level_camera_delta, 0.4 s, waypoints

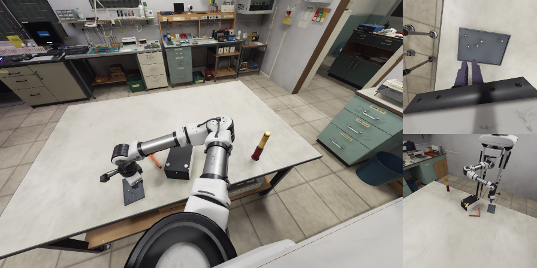R -313 634 270, -13 99 -7, -72 -5 69, 10. Base. Head -17 47. Camera 719, 0 73 69, 100 0 0

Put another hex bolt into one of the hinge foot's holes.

R473548478517492479500 B500500500 E501500
